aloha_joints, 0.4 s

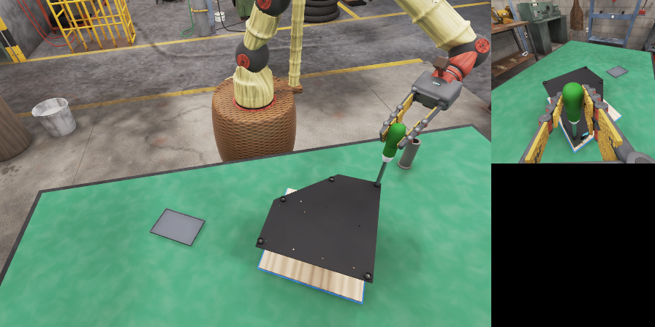R joints -45 23 22 80 -57 88 -52, 591 238 305, 40 -79 -47, -89 -46 1, 35. Torso joints 136. Base. Camera 1067 -198 776, -71 10 -70, 20 98 -6
[-0.787, 0.401, 0.385, 1.395, -0.995, 1.536, -0.901, 0.27, 0.136, 0.000, 0.000, 0.000]

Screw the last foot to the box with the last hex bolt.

[-0.786, 0.401, 0.387, 1.397, -0.991, 1.530, -0.899, 0.20, 0.136, 0.000, 0.000, 0.000]
